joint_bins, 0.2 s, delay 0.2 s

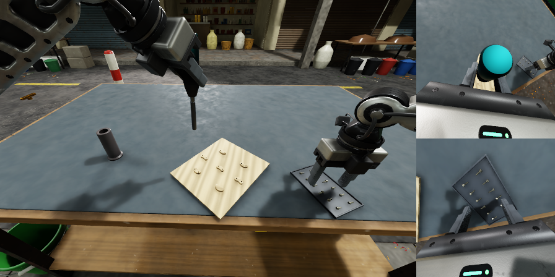R joints 118 63 -123 113 -81 78 46, 401 -295 40, 0 0 -100, -2 -100 0, 68. L joints 96 36 -59 113 -102 86 -139, 464 52 277, 58 -41 -71, -57 -82 0, 35. Torso joints 249. Base. Camera 127 4 376, 79 4 -61, 5 -100 0

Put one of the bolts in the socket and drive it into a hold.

128 128 128 132 127 127 189 20 128 128 128 128 128 128 128 0 128 128 128 128
